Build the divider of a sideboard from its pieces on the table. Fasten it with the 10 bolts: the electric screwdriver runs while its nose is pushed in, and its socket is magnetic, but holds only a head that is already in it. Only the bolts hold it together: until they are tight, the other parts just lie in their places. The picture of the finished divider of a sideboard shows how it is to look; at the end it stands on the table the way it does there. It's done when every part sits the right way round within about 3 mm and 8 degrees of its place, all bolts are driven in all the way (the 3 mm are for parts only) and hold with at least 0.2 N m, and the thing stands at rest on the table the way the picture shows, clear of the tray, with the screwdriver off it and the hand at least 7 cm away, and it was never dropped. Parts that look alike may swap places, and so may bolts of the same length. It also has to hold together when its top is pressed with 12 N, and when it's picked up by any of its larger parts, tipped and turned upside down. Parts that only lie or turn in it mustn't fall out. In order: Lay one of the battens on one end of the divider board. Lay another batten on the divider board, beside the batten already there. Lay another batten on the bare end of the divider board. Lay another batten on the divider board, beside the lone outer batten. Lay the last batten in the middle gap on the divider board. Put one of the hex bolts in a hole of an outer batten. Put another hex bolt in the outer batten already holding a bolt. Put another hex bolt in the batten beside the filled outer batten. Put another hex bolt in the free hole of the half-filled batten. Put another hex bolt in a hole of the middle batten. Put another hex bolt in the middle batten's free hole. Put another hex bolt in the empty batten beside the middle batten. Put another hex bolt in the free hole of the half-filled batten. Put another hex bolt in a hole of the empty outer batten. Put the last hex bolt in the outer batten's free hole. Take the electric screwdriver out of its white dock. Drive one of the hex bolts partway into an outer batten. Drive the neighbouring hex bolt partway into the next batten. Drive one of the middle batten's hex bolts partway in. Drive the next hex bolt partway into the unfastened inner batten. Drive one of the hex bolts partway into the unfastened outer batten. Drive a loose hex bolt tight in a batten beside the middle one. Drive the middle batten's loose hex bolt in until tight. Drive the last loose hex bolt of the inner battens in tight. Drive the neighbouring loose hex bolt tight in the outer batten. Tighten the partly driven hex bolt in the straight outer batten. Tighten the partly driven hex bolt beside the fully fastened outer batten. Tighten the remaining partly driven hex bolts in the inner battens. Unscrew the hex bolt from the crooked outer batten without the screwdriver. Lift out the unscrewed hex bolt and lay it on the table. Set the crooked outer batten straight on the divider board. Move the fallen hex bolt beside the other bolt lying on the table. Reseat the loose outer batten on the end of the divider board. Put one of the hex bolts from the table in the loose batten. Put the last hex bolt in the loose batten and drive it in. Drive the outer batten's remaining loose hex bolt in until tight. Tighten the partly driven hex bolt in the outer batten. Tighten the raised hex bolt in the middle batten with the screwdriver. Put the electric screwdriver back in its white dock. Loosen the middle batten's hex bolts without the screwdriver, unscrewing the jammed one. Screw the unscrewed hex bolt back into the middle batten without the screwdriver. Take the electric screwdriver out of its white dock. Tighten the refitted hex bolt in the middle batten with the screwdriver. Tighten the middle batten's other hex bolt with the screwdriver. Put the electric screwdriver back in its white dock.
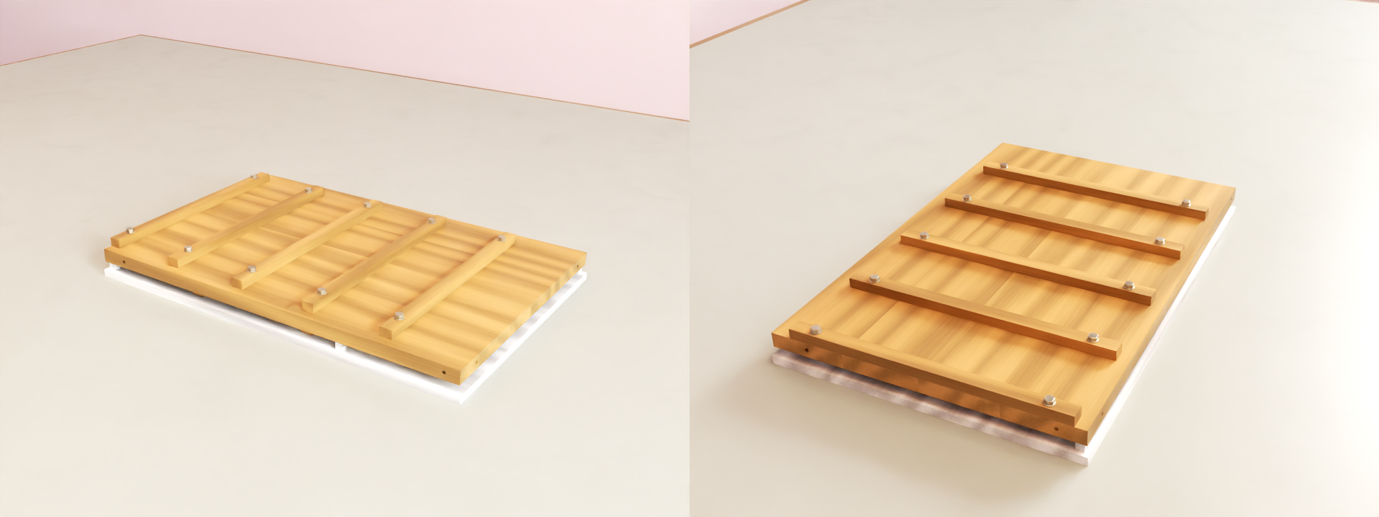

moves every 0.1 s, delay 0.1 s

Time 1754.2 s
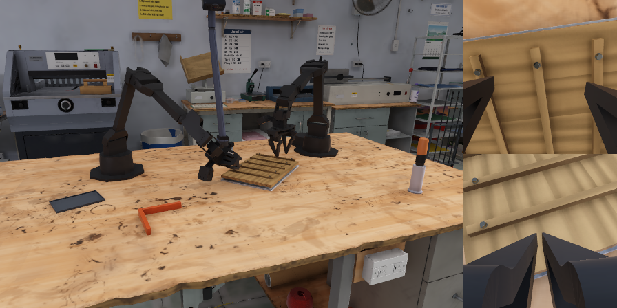C517 R511605542557561555567504426004 L554602568505600498432502426064

hold
hold
hold
hold
hold
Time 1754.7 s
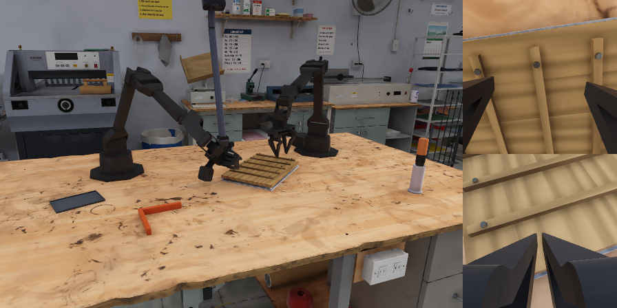C517 R511605542557561555567504426004 L554602568505600498432502426064

hold
hold
hold
hold
hold
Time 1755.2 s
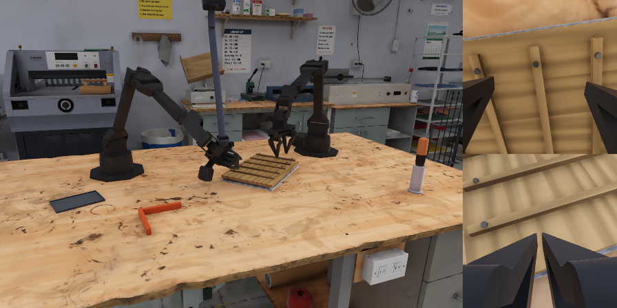C517 R511605542557561555567504426004 L554602568505600498432502426064

hold
hold
hold
hold
hold
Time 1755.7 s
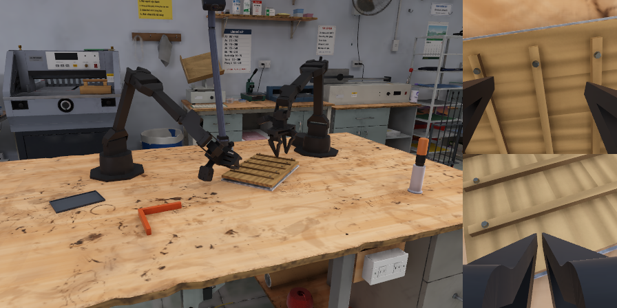C517 R511605542557561555567504426004 L554602568505600498432502426064

hold
hold
hold
hold
hold
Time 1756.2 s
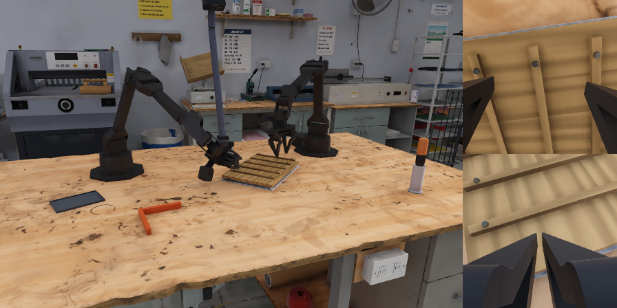C517 R511605542557561555567504426004 L554602568505600498432502426064

hold
hold
hold
hold
hold
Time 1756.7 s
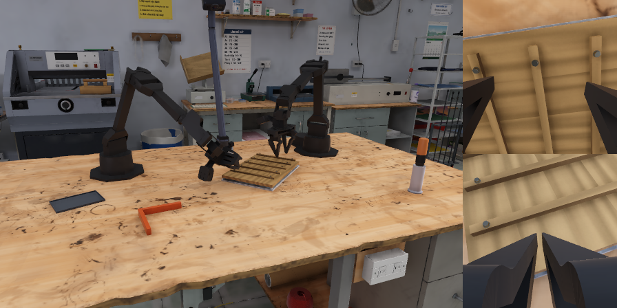C517 R511605542557561555567504426004 L554602568505600498432502426064

hold
hold
hold
hold
hold
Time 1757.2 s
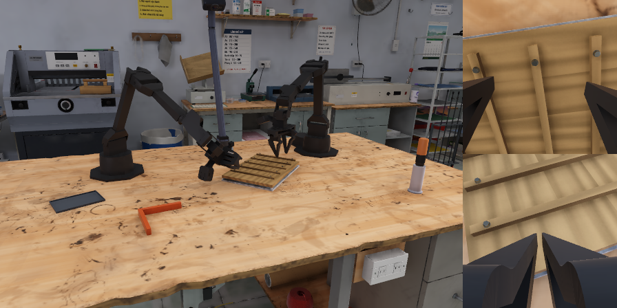C517 R511605542557561555567504426004 L554601568505600498432502426064

hold
hold
hold
hold
hold
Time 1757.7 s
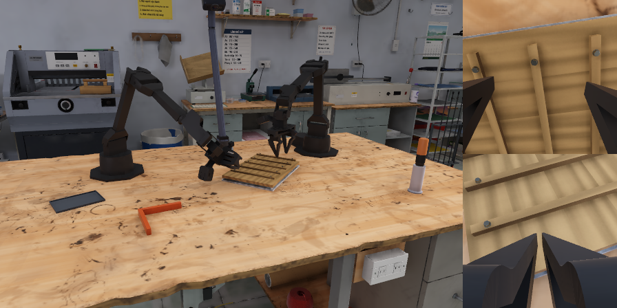C517 R511605542557561555567504426004 L554601568505600498432502426064

hold
hold
hold
hold
hold
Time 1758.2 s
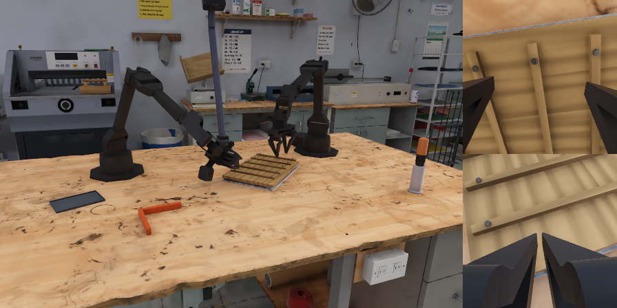C517 R511605542557561555567504426004 L554601568505600498432502426064

hold
hold
hold
hold
hold
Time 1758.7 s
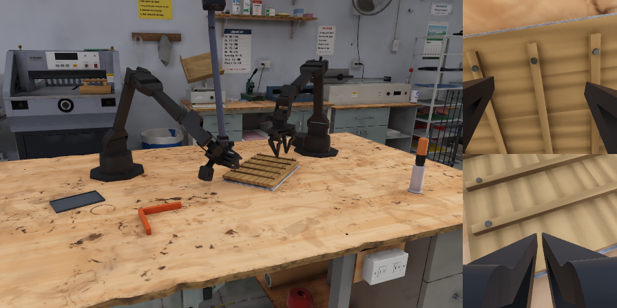C517 R511605542557561555567504426004 L554601568505600498432502426064

hold
hold
hold
hold
hold
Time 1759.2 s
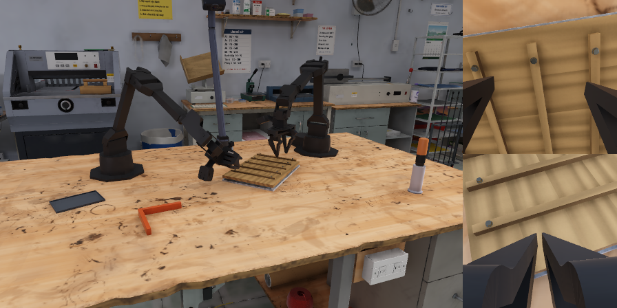C517 R511605542557561555567504426004 L554601568505600498432502426064

hold
hold
hold
hold
hold
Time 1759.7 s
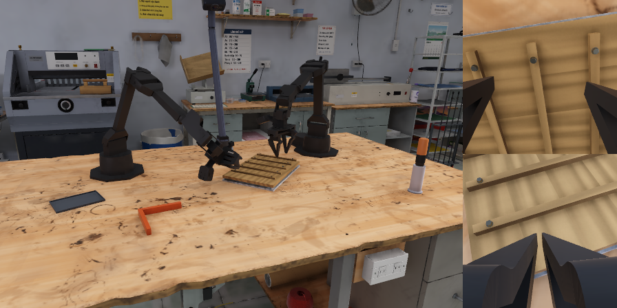C517 R511605542557561555567504426004 L554601568505600498432502426064

hold
hold
hold
hold
hold
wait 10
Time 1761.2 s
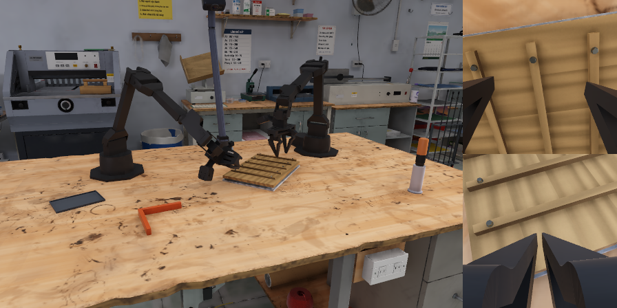C517 R511604542557561555567504426004 L554601568505600498432502426064

hold
hold
hold
hold
hold
hold
hold
hold
hold
hold
hold
hold
hold
hold
hold
hold
hold
hold
hold
hold
hold
hold
hold
hold
hold
hold
hold
hold
hold
hold
hold
hold
hold
hold
hold
hold
hold
hold
hold
hold
hold
hold
hold
hold
L497489497497500502500
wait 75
L498490498
hold
hold
hold
hold
hold
hold
hold
hold
hold
hold
R504490499499499498500 L496492499498501502500
R505494500500499499500 L493495500499503501489
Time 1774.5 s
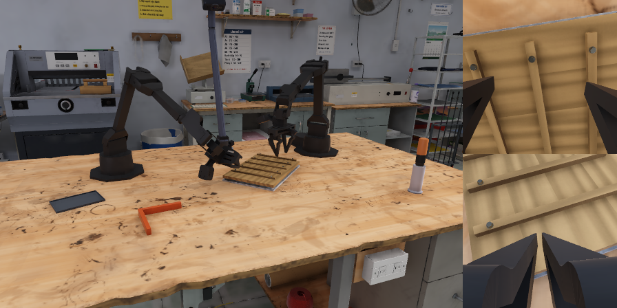C517 R511604542558561555567503426004 L553601568505600498432501426064

R509496500500498499500 L484497505499508501500
R513499501500497500500 L474499511499514500482
R517499501500496499500 L463500516499520500500
R519498502499496499500 L457500520499524500487
R518499501499496498500 L454501522499525500500
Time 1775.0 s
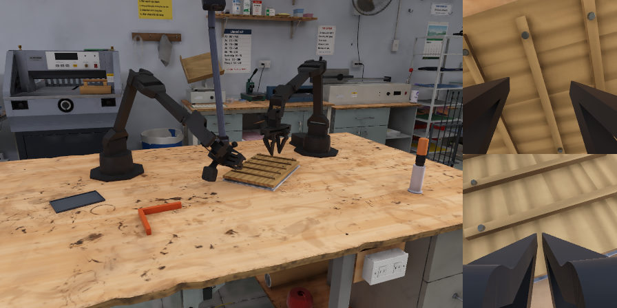C517 R515606542555561557569504428004 L545602573505600498420503441034

R516500501499496498500 L453501522499525501487
R512504501 L453501522499525501500
R508507500500499499500 L453500522499524501493
R505507500 L458502518498521502500
R505504499 L466504514498516502500
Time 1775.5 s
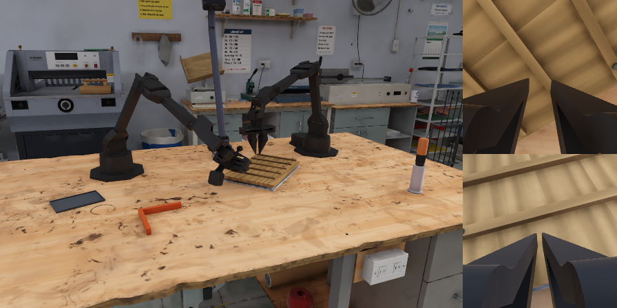C517 R518609543553562559572505430004 L529604582505600497405504469015

R505501499 L478508508499510502500
L488511503499505501500
R503498499499500499500 L494509500
R502501498 L497505499499501501503
R500504498499500501500 L498502500
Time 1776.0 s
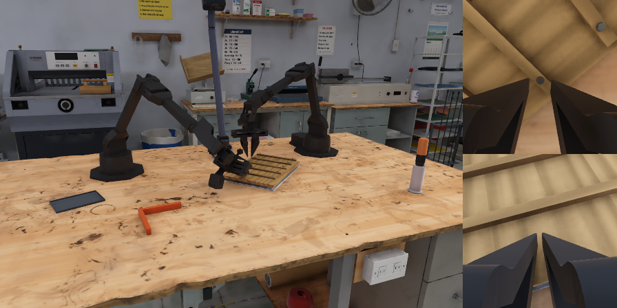C517 R518612542553562558571505430004 L523609585504600496402503480015

R499508498
R498509498498500502500
L499498500500501500503
L499498500500501500496
hold
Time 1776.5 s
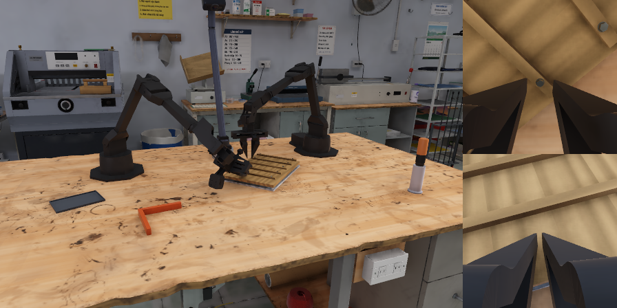C517 R518612542553562558571505430004 L523610585504600496402503480015

L498497500499500501500
hold
hold
hold
hold
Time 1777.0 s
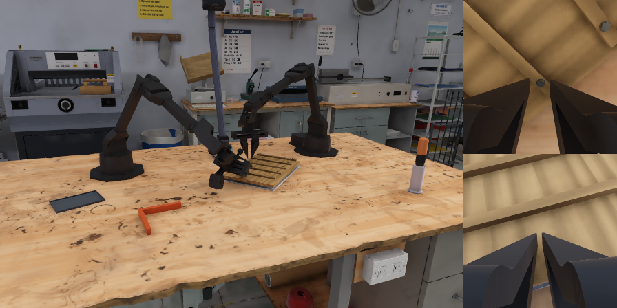C517 R518612542553562558571504430004 L523610585504600496402504480014

hold
hold
hold
hold
hold
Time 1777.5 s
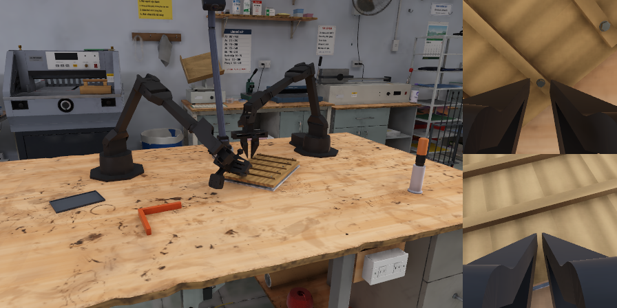C517 R518612542553562558571504430004 L523610585505600496402504480014

hold
hold
hold
hold
hold
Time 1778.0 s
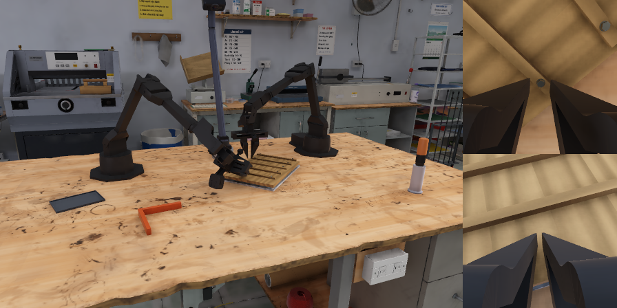C517 R518612542553562558571504430004 L523610585505600496402504480014

hold
hold
hold
hold
hold
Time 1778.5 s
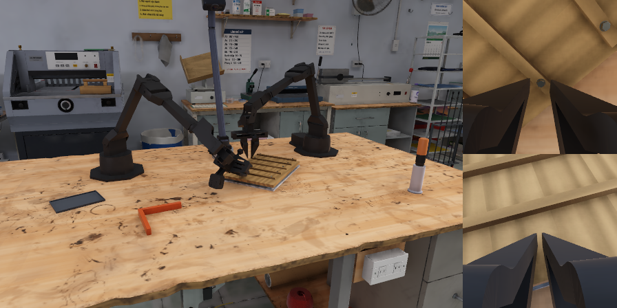C517 R518612542553562558571504430004 L523610585505600496402504480014

hold
hold
hold
hold
hold
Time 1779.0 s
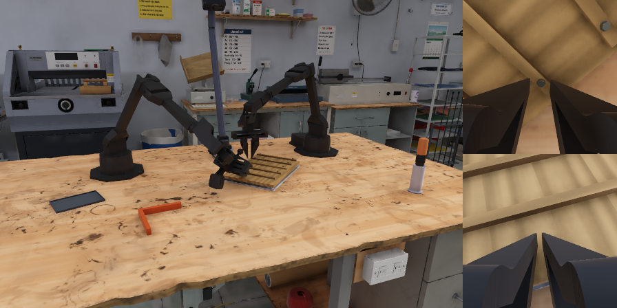C517 R518612542553562558571504430004 L523610585505600496402504480014

hold
hold
hold
hold
hold
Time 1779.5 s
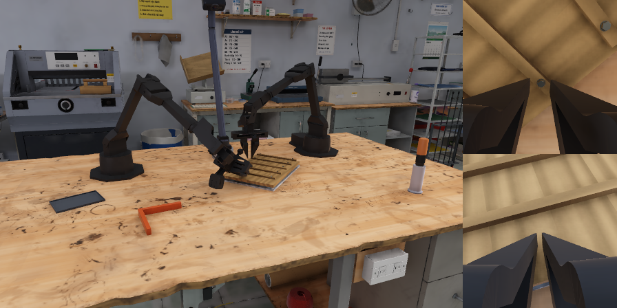C517 R518612542553562558571504430004 L523610585505600496402504480014

hold
hold
hold
hold
hold
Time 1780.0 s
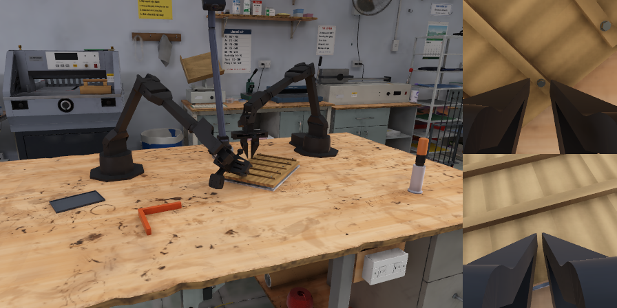C517 R518612542553562558571504430004 L523610585505600496402504480014

hold
hold
hold
hold
hold
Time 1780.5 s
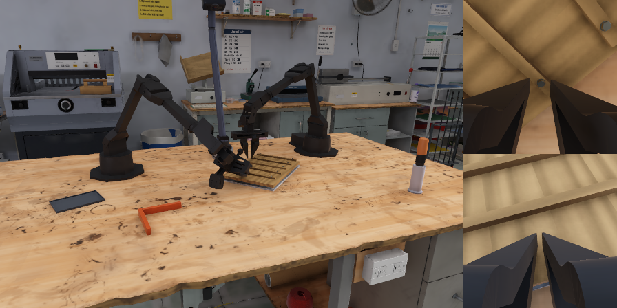C517 R518612542553562558571504430004 L523610585505600496402504480014

hold
hold
hold
hold
hold
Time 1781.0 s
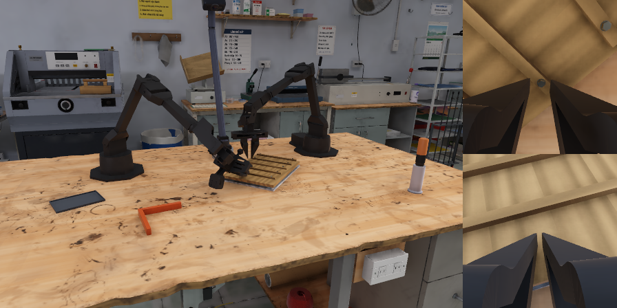C517 R518612542553562558571504430004 L523610585505600496402504480014

hold
hold
hold
hold
hold
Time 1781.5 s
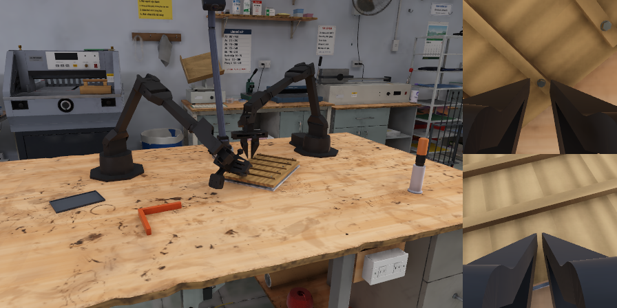C517 R518612542553562558571504430004 L523610585505600496402504480014

hold
hold
hold
hold
hold
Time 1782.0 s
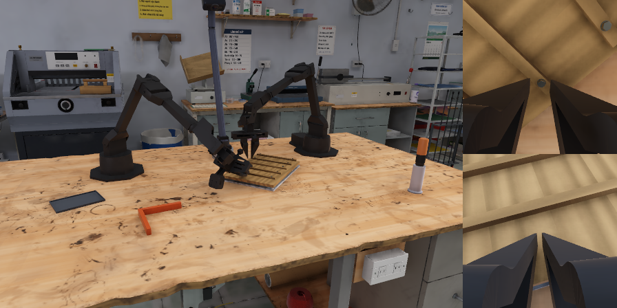C517 R518612542553562558571504430004 L523610585505600496402504480014

L498497499
R497509500 L498498499499499501503
L497499500499498502500
L497501500500497502496
L497502500
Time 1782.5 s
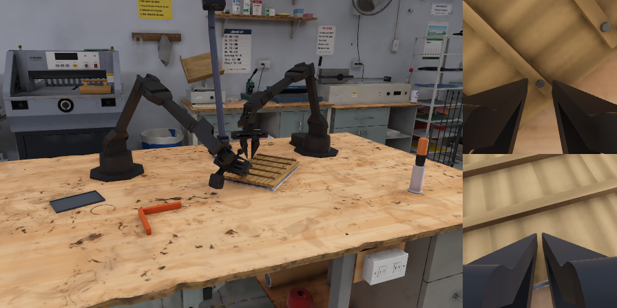C517 R518612542553562558571504430004 L523611585504600496402503479017

L498503500500498501500
L498504500500497501500
L498503500
L498503500
L498500499499499501500
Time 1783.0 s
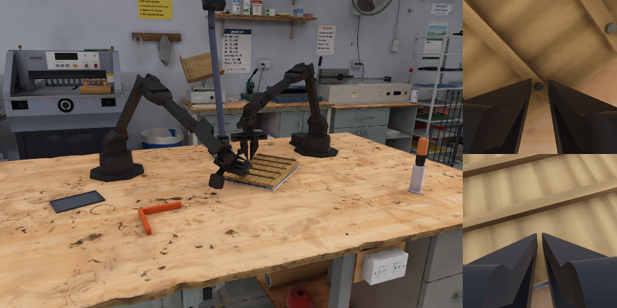C517 R518612542553562558571504430004 L522613585504600496403503476012

L498495498499499502500
L497492497498499502500
hold
hold
hold
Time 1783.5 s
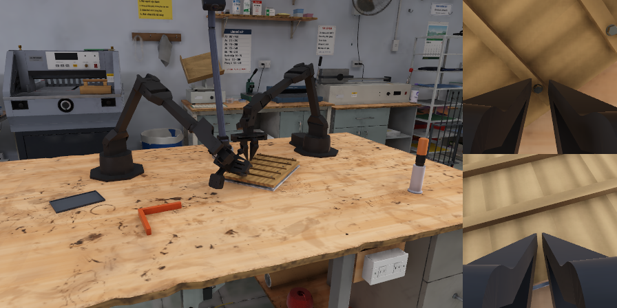C517 R518612542553562558571504430004 L522613585504600496403503475012

L497491498
hold
hold
hold
hold
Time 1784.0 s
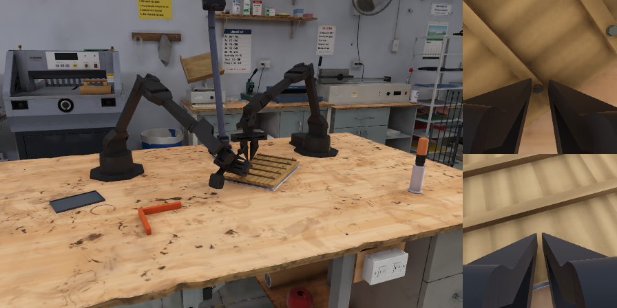C517 R518612542553562558571504430004 L522613585504600496403503475012

hold
hold
hold
hold
hold
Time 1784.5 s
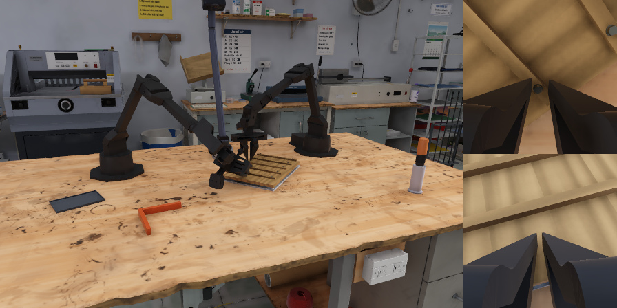C517 R518612542553562558571504430004 L522613585504600496403503475012

hold
hold
hold
hold
hold
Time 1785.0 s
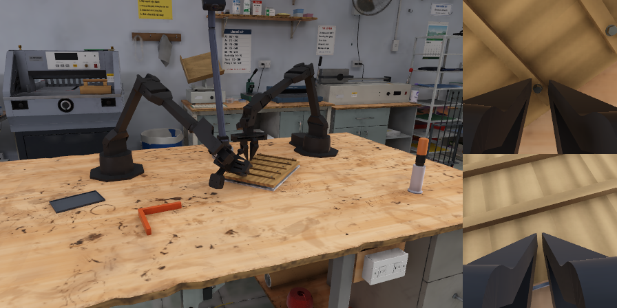C517 R518612542553562558571504430004 L522613585504600496403503475012

hold
hold
hold
hold
hold
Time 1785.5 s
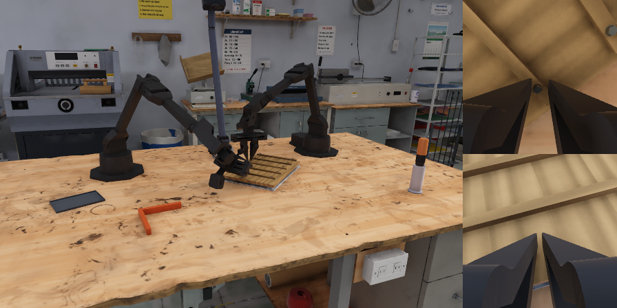C517 R518612542553562558571504430004 L522613585504600496403503475012

hold
hold
hold
hold
hold
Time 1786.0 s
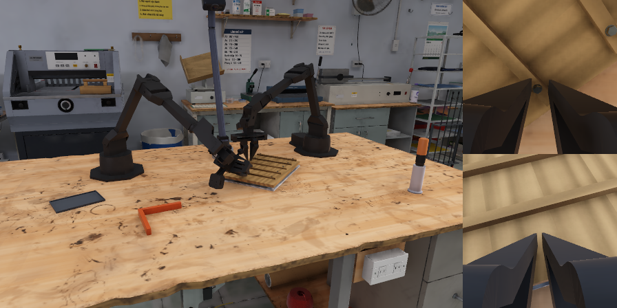C517 R518612542553562558571504430004 L522613585504600496403503475012

hold
hold
hold
hold
hold
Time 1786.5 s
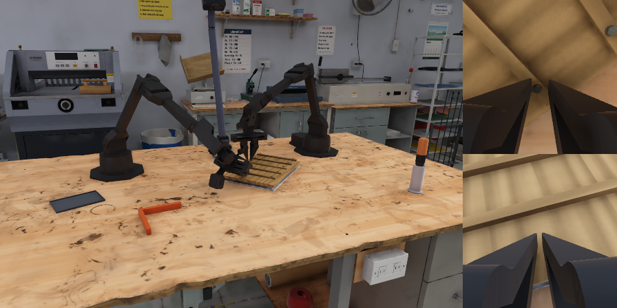C517 R518612542553562558571504430004 L522613585504600496403503475012

hold
hold
hold
hold
hold
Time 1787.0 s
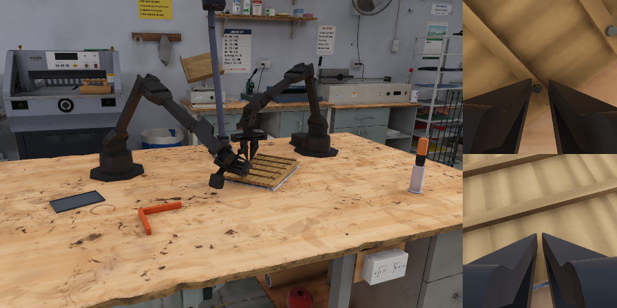C517 R518612542553562558571504430004 L522613585504600496403503475012

hold
hold
hold
hold
hold
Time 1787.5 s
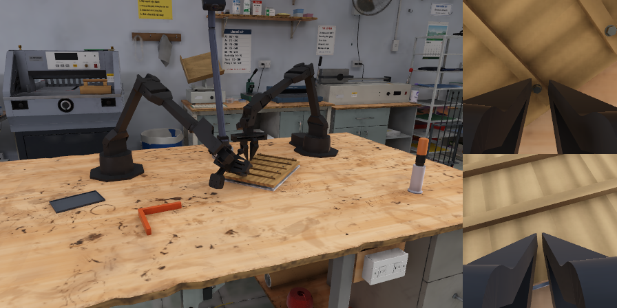C517 R518612542553562558571504430004 L522613585504600496403503475012

hold
hold
hold
hold
hold
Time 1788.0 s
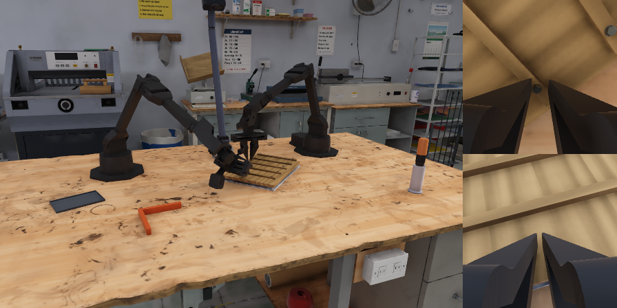C517 R518612542553562558571504430004 L522613585504600496403503475012

hold
hold
hold
L497492498
L498494498499500502500
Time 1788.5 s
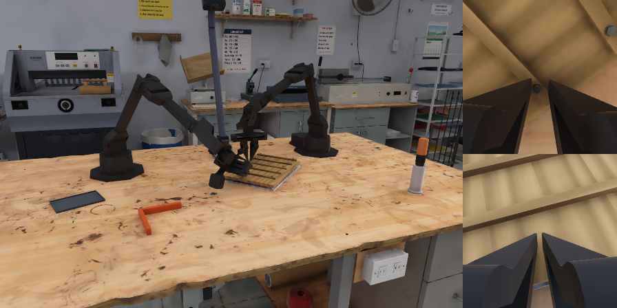C517 R518612542553562558571504430004 L522613585504600496403503475012

L499498499499500501500
L500499499
hold
L499495499
L497491498499500502500
